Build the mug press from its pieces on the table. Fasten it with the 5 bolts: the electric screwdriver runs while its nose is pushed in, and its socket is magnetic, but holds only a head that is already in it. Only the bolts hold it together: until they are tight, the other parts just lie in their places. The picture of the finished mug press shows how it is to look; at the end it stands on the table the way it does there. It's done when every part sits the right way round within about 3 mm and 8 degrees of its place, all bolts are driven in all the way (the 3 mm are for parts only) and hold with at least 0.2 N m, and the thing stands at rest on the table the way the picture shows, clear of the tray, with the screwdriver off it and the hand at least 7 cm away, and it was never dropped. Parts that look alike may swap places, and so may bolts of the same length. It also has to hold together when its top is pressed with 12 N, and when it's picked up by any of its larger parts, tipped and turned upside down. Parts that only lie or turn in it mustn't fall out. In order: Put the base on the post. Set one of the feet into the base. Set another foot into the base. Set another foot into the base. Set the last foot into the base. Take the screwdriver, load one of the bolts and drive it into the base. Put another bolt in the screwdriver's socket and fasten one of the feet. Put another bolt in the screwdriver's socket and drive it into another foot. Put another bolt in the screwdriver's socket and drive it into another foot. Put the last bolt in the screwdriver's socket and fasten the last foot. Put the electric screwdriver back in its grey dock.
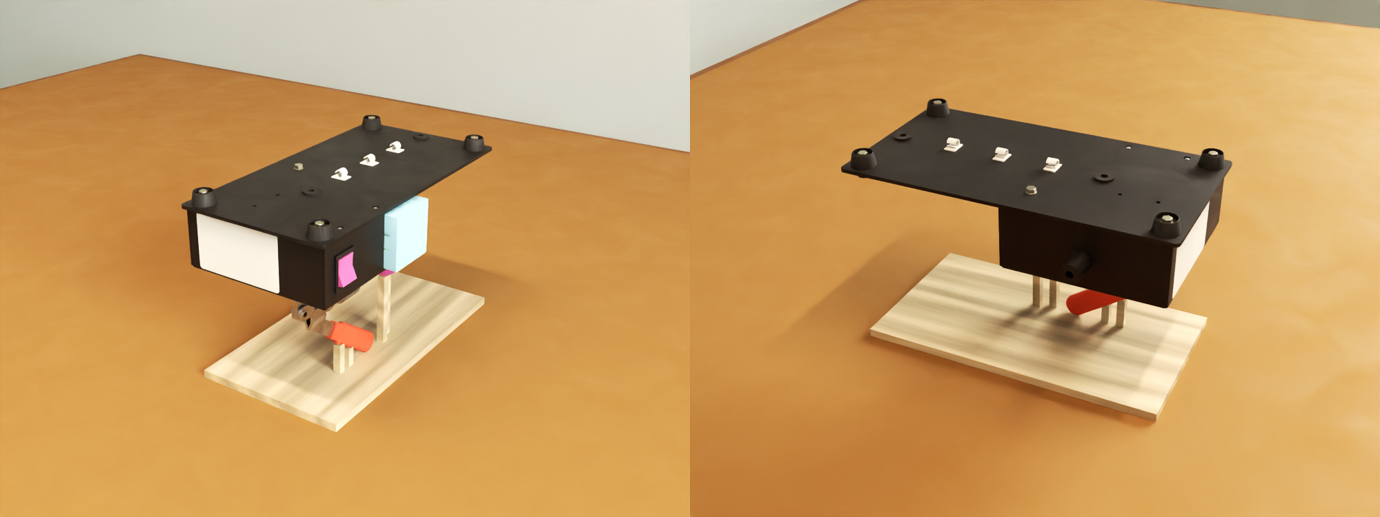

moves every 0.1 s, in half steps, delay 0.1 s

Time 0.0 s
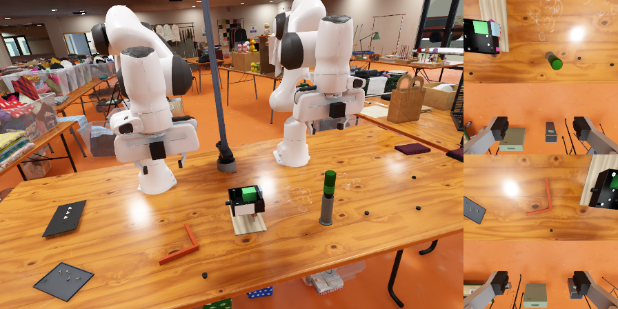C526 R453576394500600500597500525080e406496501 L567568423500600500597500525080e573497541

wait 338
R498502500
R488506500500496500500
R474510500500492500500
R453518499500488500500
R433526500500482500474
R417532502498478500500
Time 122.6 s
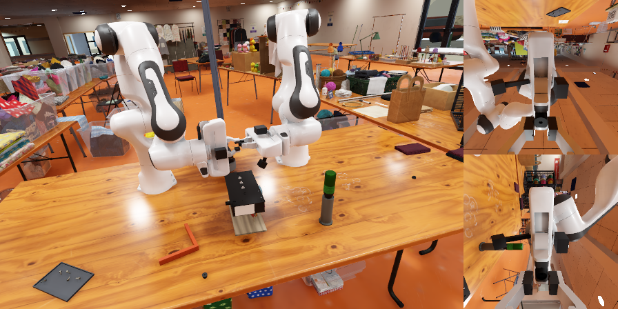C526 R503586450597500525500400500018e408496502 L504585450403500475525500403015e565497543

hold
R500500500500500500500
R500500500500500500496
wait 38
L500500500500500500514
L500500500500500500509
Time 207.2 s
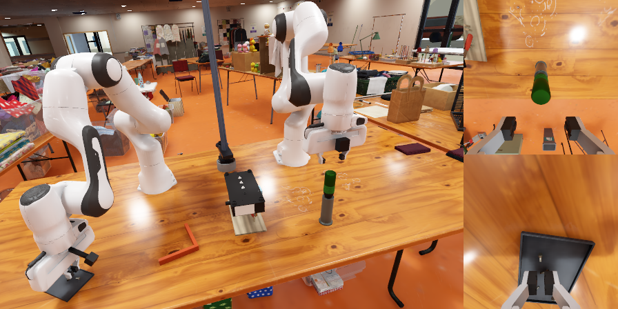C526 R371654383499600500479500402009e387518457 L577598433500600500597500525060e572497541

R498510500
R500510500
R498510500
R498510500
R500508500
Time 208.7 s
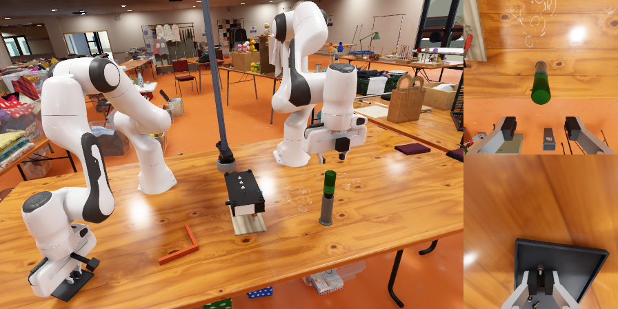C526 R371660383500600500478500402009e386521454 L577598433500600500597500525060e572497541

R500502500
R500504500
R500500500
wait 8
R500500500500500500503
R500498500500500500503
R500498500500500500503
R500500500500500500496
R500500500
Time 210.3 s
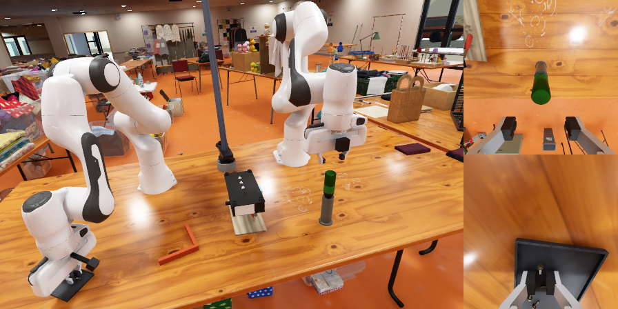C526 R371659383500600500478500402012e386521454 L577598433500600500597500525060e572497541

hold
hold
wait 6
R502502500
R506502499
R506500499
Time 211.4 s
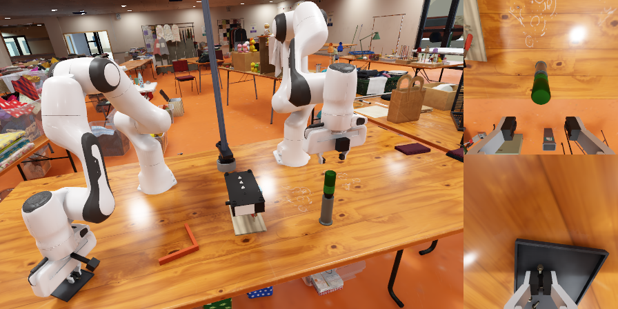C526 R371660383500600500478500402005e386521454 L577598433500600500597500525060e572497541

R504500499
R502500500
R502500500500500500495
hold
hold
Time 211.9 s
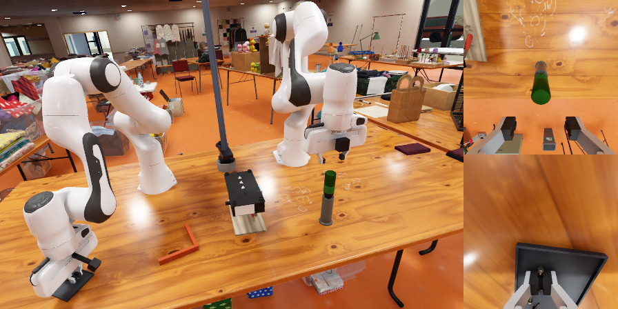C526 R372660383500600500478500402005e386521454 L577598433500600500597500525060e572497541

hold
hold
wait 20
R500498500 L500502500
R500494500 L500508500
R502486502502498498500 L500518500
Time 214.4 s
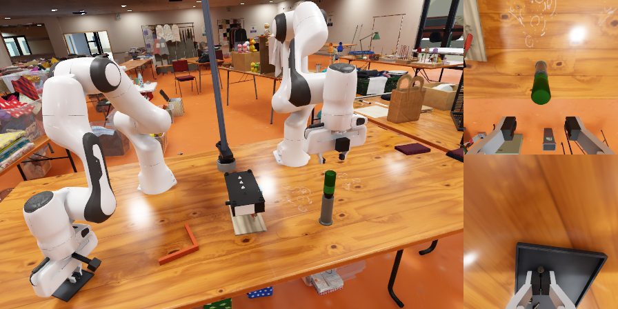C526 R372659383500600500478500402001e386521454 L577598433500600500597500525060e572497541

R509474507509496493500 L500530502
R520462513516494485500 L500540502
R538452523523488478500 L500544500
R555448532528486472500 L498546500
R571450542528484468500 L498542500
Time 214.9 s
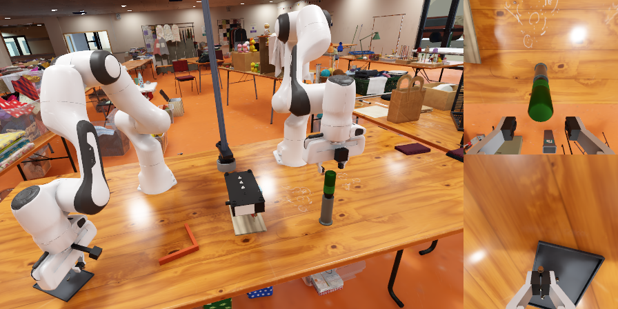C526 R378651386512598514485515402001e385516459 L577608433500600500597500525060e574498537

R582456548525486464500 L500538502
R589464553521488465500 L502532500
R593470555519488465500 L500530500
R595474555515490465500 L500522500
R595478555513492466500 L500514500
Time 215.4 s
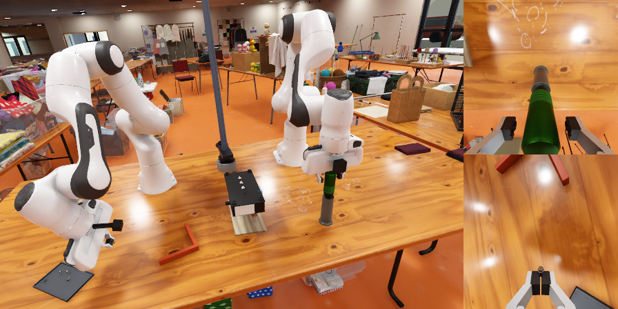C526 R400640400537586534505535406001e387511465 L577617433500600500597500525060e577499531

R593480555509492466500
R593482555507494465500
R595482553507496463500e499494508 L500500500
R595486553505496463500
R595486553502496461500
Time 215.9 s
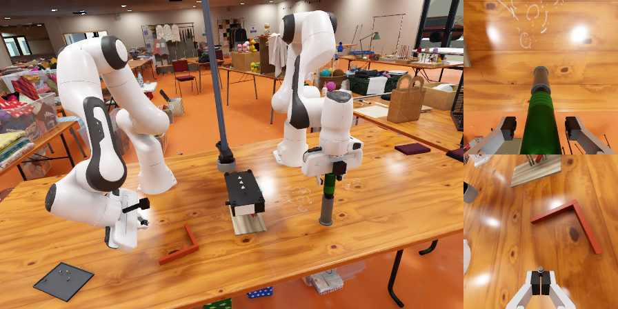C526 R425635414559569543522537410001e389508469 L577618433500600500597500525060e578500530

R595486553500498462500
R595488551498500458500
R595488551495502454500
R593490551493504451500
R586492546490506449500
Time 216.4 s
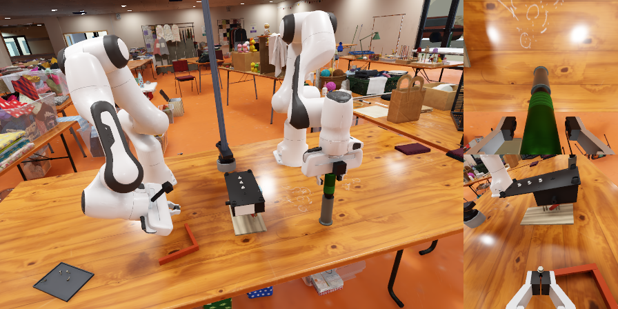C526 R450632427580544542535523409001e390508468 L577618433500600500597500525060e578500530

R572494538489508451500e470530464
R557494528490510459500
R537496519491508469500
R520498511495504481500 L500500500500500500460
L500500500500500500460
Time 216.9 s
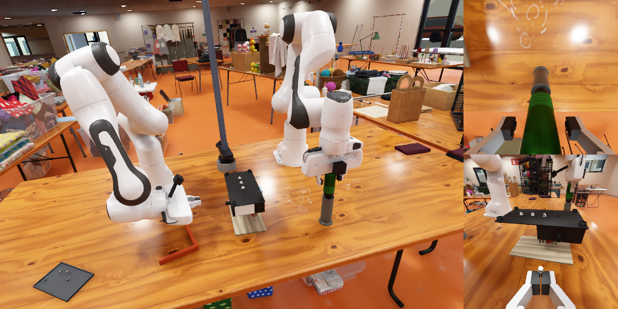C526 R465631435593516533534501406001e385515460 L577618433500600500597500525060e578500530

L500500500500500500460
L500500500500500500460
L500500500500500500490
L500500500500500500490
L500500500500500500490
R502500500
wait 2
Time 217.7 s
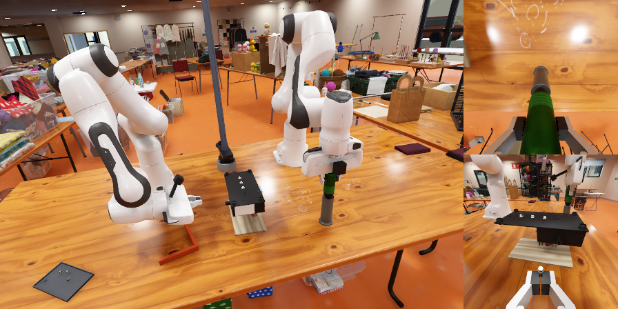C526 R466631435593514533534500406001e384516459 L577618433500600500597500525036e578500530

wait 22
L500498500
L500488500
L500474500
L500452500
L500434500
L498420500
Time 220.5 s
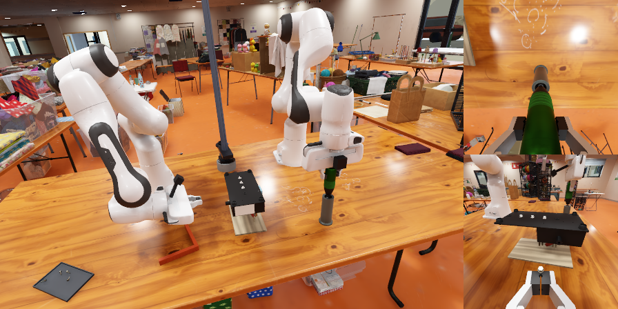C526 R466631435593514533534500406001e384516459 L577612433500600500597500525036e576499533

L496414501
L494412501500502500500
L488412500500504500500
L472418500500508500500
L449426499502510500500
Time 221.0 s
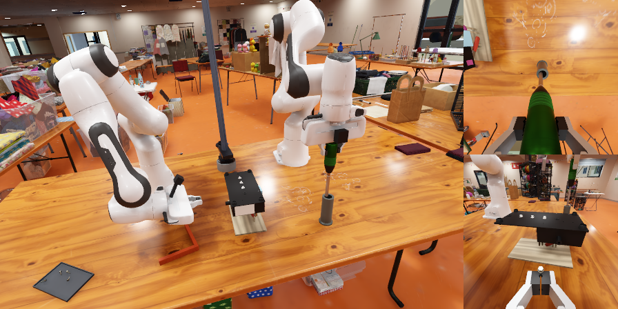C526 R466631435593514533534500406001e384516459 L575589433500600499597501523036e570496545

L427438501502512500500
L413448503500512500500
L406458504500512500500
L402466505500512500500
L400472505500510500500
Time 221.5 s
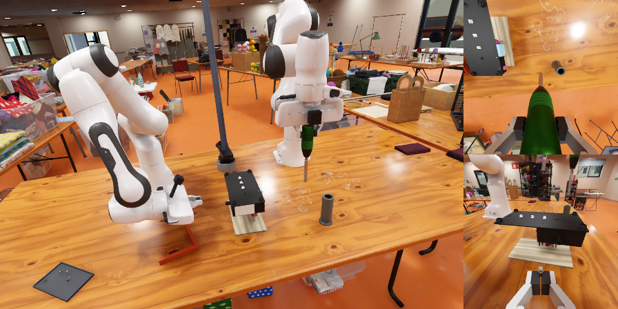C526 R466631435593514533534500406001e384516459 L554575434500600500599500512036e566496551

L395476503500510500500
L395480503500510502500
L396482505500510502500
L396482505500508500500
L395488503500508500500
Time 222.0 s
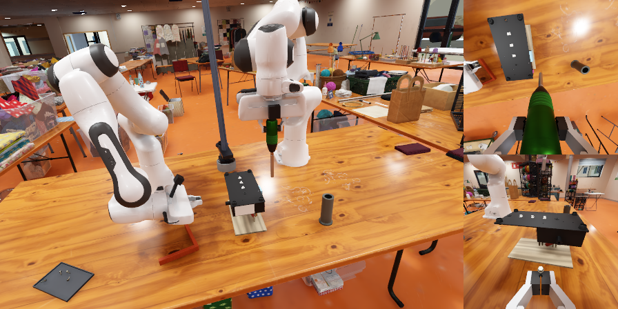C526 R466631435593514533534500406001e384516459 L526570435500600500600500503036e564496548

L395490503500510502500
L395494503500510502500
L395496503500510500500
L395502503500510500500
L395506503500512502500
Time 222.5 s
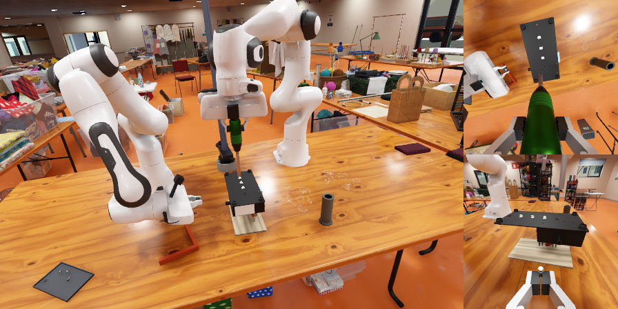C526 R466631435593514533534500406001e384516459 L498568436501600500600499495036e564498537

L400512505500512502500
L414518505498514502500
L430520504498514502500e491522451
L452516503500510500500
L472510502500506500500
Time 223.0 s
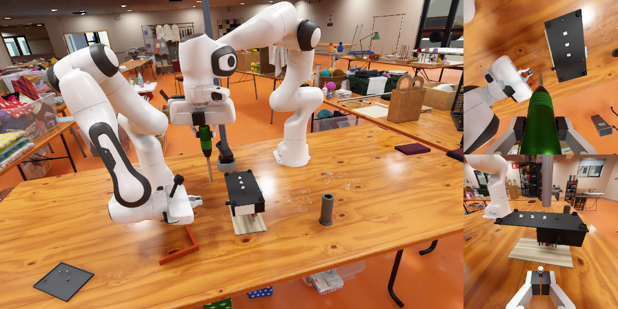C526 R466631435593514533534500406001e384516459 L475572437501600500599499484036e561504522

L486504502500504502500
hold
hold
hold
hold
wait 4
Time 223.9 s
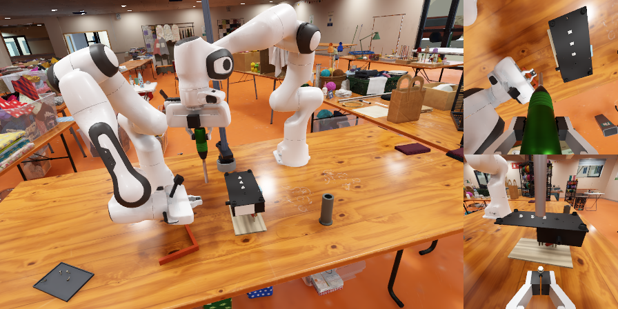C526 R466631435593514533534500406001e384516459 L473574437500600500598500481036e560506519

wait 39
L500500498
L495508495
L491518491
L488528490
L486530488498500500500
L488528488
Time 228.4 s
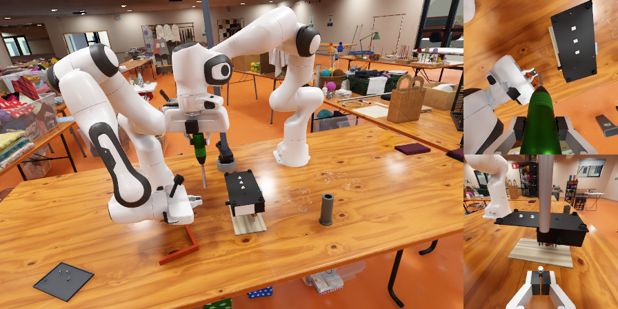C526 R466631435593514533534500406001e384516459 L471578435500600500598500481036e560507516

L491518491
hold
hold
hold
hold
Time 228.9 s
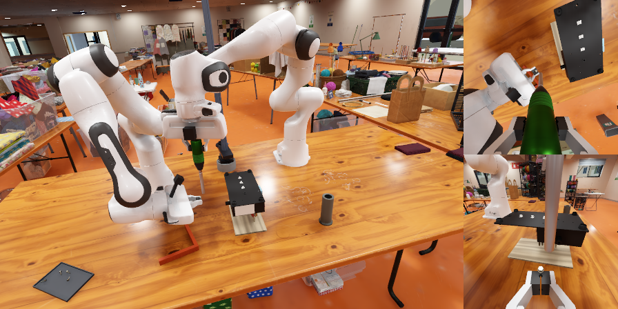C526 R466631435593514533534500406001e384516459 L469582434500600499598500481036e559509513

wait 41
L500500500
L498502500
L494506501
L488510504
L486514504
L488512504
L492508501
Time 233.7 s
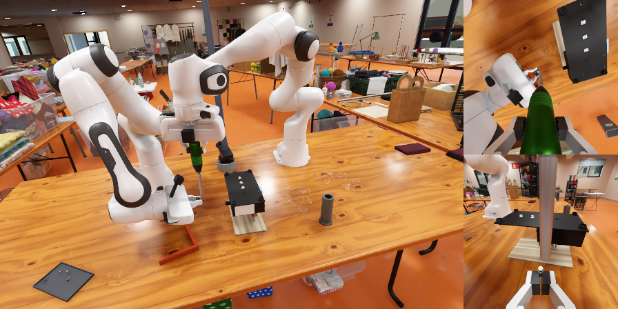C526 R466631435593514533534500406001e384516459 L467584435500600500598500481036e558510511

L494502503
hold
hold
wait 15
L500500500
hold
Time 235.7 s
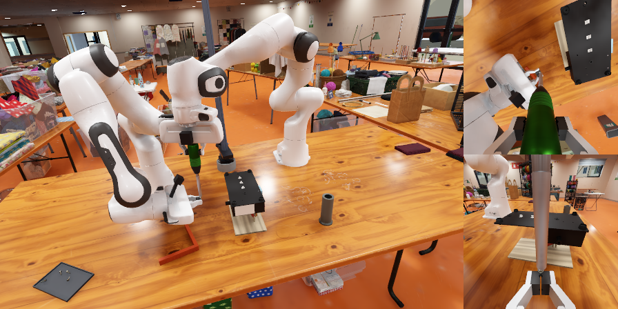C526 R466631435593514533534500406001e384516459 L466586435500600499598500481036e557511511

L500504500
L498504500
L498506500502496500500
L500504500502490500500
L502502500500484500500
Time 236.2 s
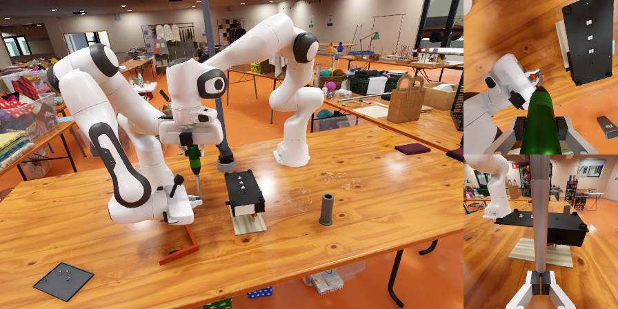C526 R466631435593514533534500406001e384516459 L466587435500600500599500483036e557511510

L500500500500480500500
L500500500500478500500
L500500500500478500500
L500500500500478500500
L498500500500478500500
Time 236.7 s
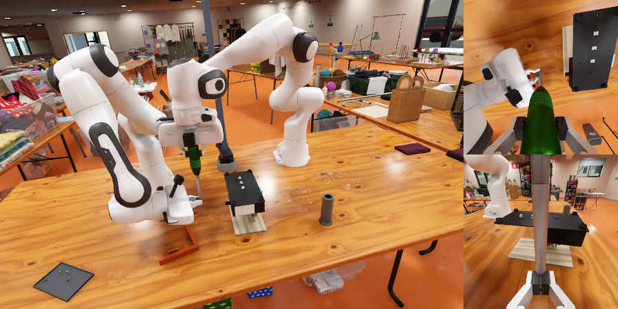C526 R466631435593514533534500406001e384516459 L466587435500600500600500503036e556511511

L500500500500478500500
L500498500500478500500
L500498500500478500500
L500498500500478500500
L500500500500478500500
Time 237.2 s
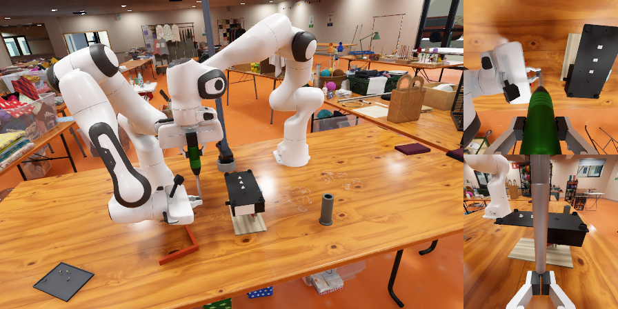C526 R466631435593514533534500406001e384516459 L466587435500600500597500524036e556511512

L500500500500478500500
L500500500500482500500
L500500500500488500500
L500500500500494500500
hold
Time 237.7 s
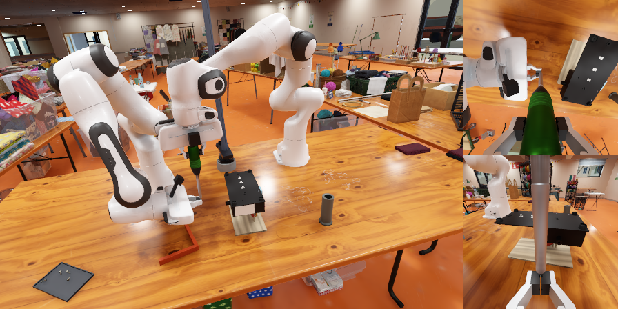C526 R466631435593514533534500406001e384516459 L466587435500600500592500539036e555511512

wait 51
R500500500500500500514
R500500500500500500512
hold
hold
R498500500 L498494500
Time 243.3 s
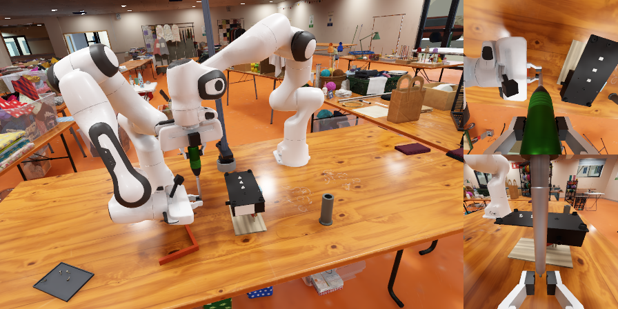C526 R466631435593514533534500406013e384516459 L466587435500600500592500539036e555511512

R496500499 L498492500
R491498497 L500488500
R485498494 L502482500
R481498493500502500500 L506474501
R479496493503506504500 L517468506500502500500
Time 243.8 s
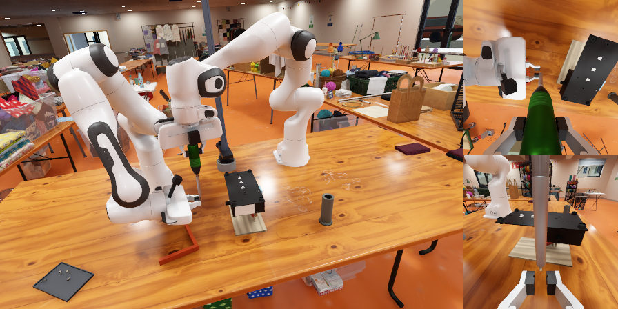C526 R464630435593514533534500406013e383516459 L466585435500600500592500539036e555510513

R475494494506512511500 L536464509
R473492494511518521500 L555462514500504500500
R477494497511518519500e512468543 L551472515
R490498499505510509500e483490521 L526486508
Re458508504
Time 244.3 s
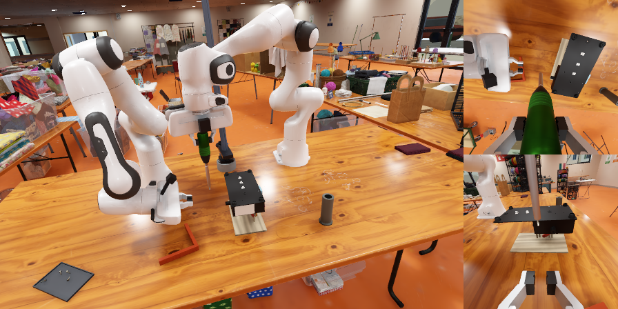C526 R458629433594523523522510403013e385510467 L475577438500600499593501537036e559504522

Re449516499
Re443518500
Re439522501
Re438526503 L500498500
R496498501501502504496e449520510 L506498501
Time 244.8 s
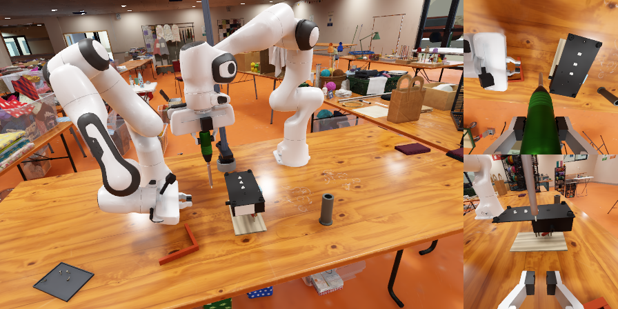C526 R458629433595524523521510403013e372514468 L476577438500600500593500537036e559504523

R481494495509516517500 L538494511500502500500
R462490489517532532500 L570490520500504500500
R445492484520540541500 L580492520500504500500
R434494479522540541500 L570502520502504500500
R432500476522536539500 L548506513
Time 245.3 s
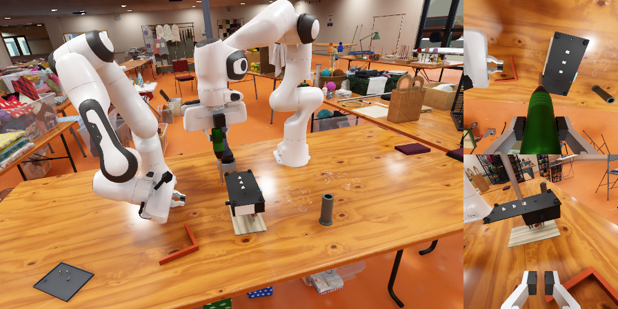C526 R451627431591541508498523403009e378504480 L488576441500600500594500535036e562499533

R432504476519534536500e708482568 L527504508500502500500
R427504470517534534500e659506551 L515502504
R417500460517534536500
R409506457520536537500e552512510
R406510455520536537500
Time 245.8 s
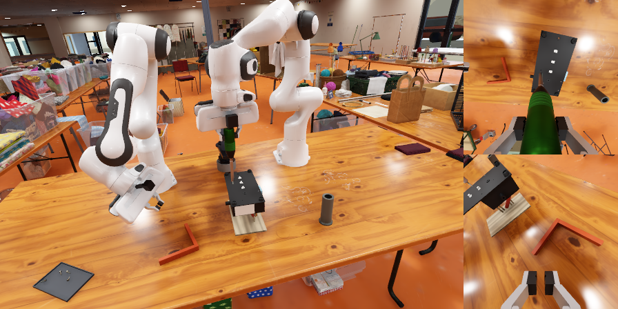C526 R431628423571570491457533416009e421499497 L495577443500600501594500533036e563498539

R406514453518536538500e523512478
R408514451518534538500
R408516451520534539500e546528455
R407520449518534538500 L500498502
R408524451518532538500
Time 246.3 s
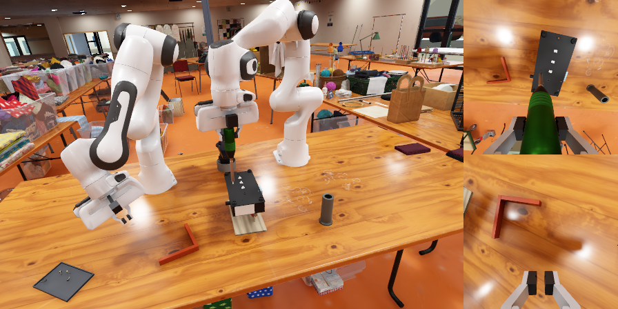C526 R406631411539591488422526443009e429504490 L495577443500600501594500533036e563498539

R408524451517532536500
R411528449517530534500
R413532448512526528500
R420536449509518521500
R424542449506510513500
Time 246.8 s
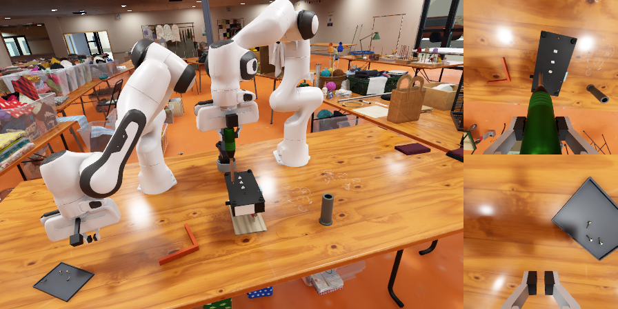C526 R382639398507600497404506471009e445522471 L495577444500600501594500533036e563498540

R436546449503504508500
R451548455
R470542462
R484530474e494534473
R495516482
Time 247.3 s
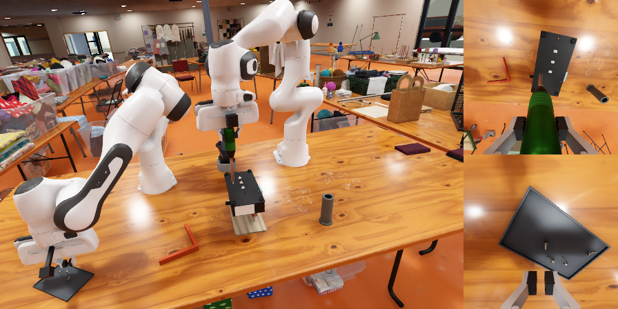C526 R366651386500600501403500477009e441538452 L496577444500600501594500533036e563498540

hold
R500500498498500500500
hold
hold
hold
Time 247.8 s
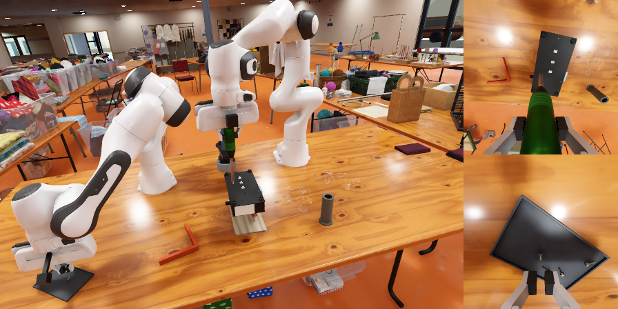C526 R366653384500600500403500477009e441541451 L495577444500600501594500533036e563498540

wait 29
L500500500
L498504500
L498510500
L498516500
L500518500
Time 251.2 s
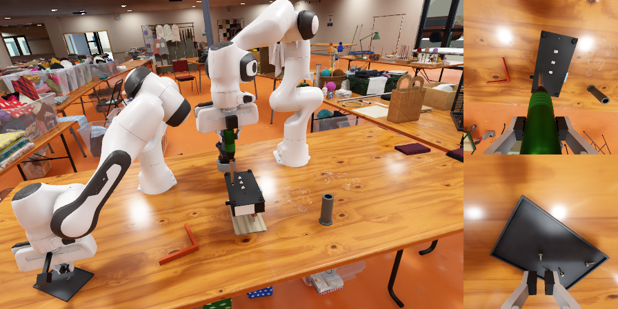C526 R366653384500600500403500477009e441541451 L495579444500600501594500533036e563498539

L500516500
L500510500
hold
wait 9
L500500500
L500502500
